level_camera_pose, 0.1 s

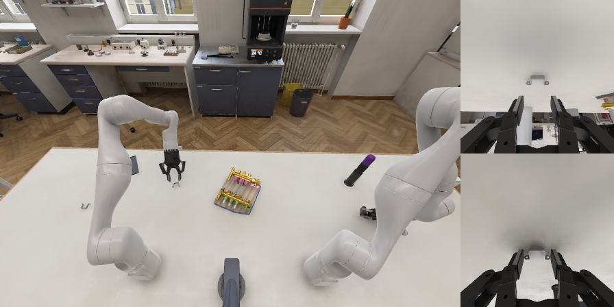R 648 797 343, 12 94 32, -93 0 36, 44. L -296 768 542, 8 73 -68, 99 0 12, 44. Camera 826, 0 73 68, 100 0 0
R662699336512594532407500536044 L426692386508573432599500512044

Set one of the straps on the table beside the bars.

R662699336512594532407500536004
